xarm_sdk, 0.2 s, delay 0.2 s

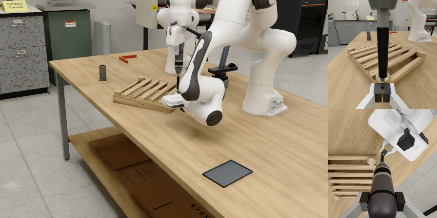R 460 261 309, -1 1 -100, 82 57 -1, 35. L 461 273 119, -9 -100 0, -100 9 0, 2. Camera 1286 1488 658, -49 -79 -38, -86 52 3
right.set_servo_cartesian([460.1, 261.3, 308.8, -179.7, -0.7, 125.0])
right.set_gripper_position(368)
left.set_servo_cartesian([460.6, 272.7, 118.9, 125.5, -89.9, -40.7])
left.set_gripper_position(17)

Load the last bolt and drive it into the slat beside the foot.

right.set_servo_cartesian([460.2, 261.7, 306.5, -179.8, -0.8, 125.0])
right.set_gripper_position(0)
left.set_servo_cartesian([460.8, 273.0, 119.3, 121.5, -89.9, -36.6])
left.set_gripper_position(0)
